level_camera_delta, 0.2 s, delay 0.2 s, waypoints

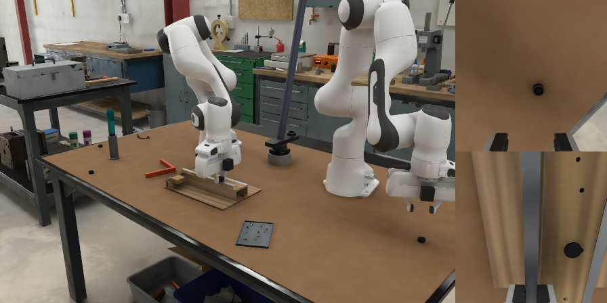R -37 608 1467, 0 100 0, 66 0 75, 10. L 545 576 1152, -1 100 0, 97 1 -23, 44. Camera 686, 0 33 95, 100 1 0

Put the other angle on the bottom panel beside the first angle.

R500500500500500500497 L512525503499497499500
